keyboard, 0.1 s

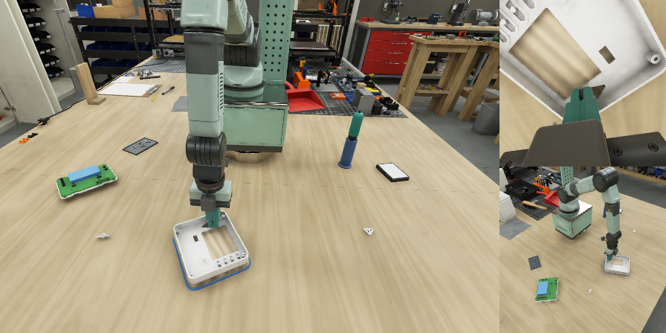R -83 503 475, 1 100 1, -100 1 8, 4. Camera 534, 1 57 82, 100 -2 0

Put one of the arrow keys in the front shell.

> f1
